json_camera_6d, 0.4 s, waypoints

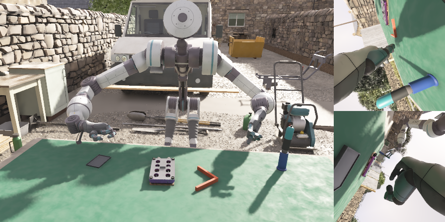R -311 136 1286, 46 30 -84, 89 -21 41, 9, tips 24 37 134, 26 79 135, 9 55 93. L 502 133 1261, 36 61 -70, 93 -14 35, 0, tips 83 -118 98, 33 -100 130, 7 -105 137. Base. Camera 689, 0 -95 -33
{"right": {"position": [-0.311, 0.136, 1.286], "rotation": [0.053, 0.932, 0.359, 0.887, -0.209, 0.411], "gripper": 0.009, "thumb": [0.024, 0.037, 0.134], "index": [0.026, 0.079, 0.135], "middle": [0.009, 0.055, 0.093]}, "left": {"position": [0.502, 0.133, 1.261], "rotation": [-0.114, 0.778, 0.618, 0.927, -0.140, 0.348], "gripper": 0.000, "thumb": [0.083, -0.118, 0.098], "index": [0.033, -0.100, 0.130], "middle": [0.007, -0.105, 0.137]}, "base": [0.000, 0.000, 0.000]}

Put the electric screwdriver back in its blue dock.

{"done": true}
